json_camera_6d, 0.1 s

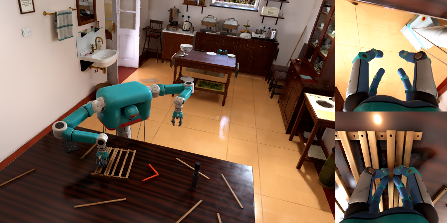R -466 382 1822, -9 89 45, -65 -39 65, 14, tips 0 -13 121, 15 0 122, 0 14 122, -16 0 122. L 78 101 2161, -8 87 49, -78 25 -58, 49, tips 0 32 123, 31 0 123, 0 -31 123, -31 0 123. Base. Camera 2069, 8 -87 -49
{"right": {"position": [-0.466, 0.382, 1.822], "rotation": [-0.753, 0.233, -0.615, -0.652, -0.390, 0.650], "gripper": 0.014, "thumb": [0.000, -0.013, 0.121], "index": [0.015, 0.000, 0.122], "middle": [0.000, 0.014, 0.122], "ring": [-0.016, 0.000, 0.122]}, "left": {"position": [0.078, 0.101, 2.161], "rotation": [0.624, 0.427, -0.654, -0.777, 0.254, -0.576], "gripper": 0.049, "thumb": [0.000, 0.032, 0.123], "index": [0.031, 0.000, 0.123], "middle": [0.000, -0.031, 0.123], "ring": [-0.031, 0.000, 0.123]}, "base": [0.000, 0.000, 0.000]}

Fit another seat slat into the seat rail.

{"right": {"position": [-0.465, 0.382, 1.823], "rotation": [-0.752, 0.232, -0.617, -0.653, -0.389, 0.650], "gripper": 0.000, "thumb": [0.000, 0.001, 0.113], "index": [-0.008, 0.000, 0.107], "middle": [0.000, -0.009, 0.108], "ring": [0.007, 0.000, 0.107]}, "left": {"position": [0.078, 0.101, 2.161], "rotation": [0.624, 0.427, -0.654, -0.777, 0.254, -0.576], "gripper": 0.049, "thumb": [0.000, 0.032, 0.123], "index": [0.032, 0.000, 0.123], "middle": [0.000, -0.031, 0.123], "ring": [-0.031, 0.000, 0.123]}, "base": [0.000, 0.000, 0.000]}
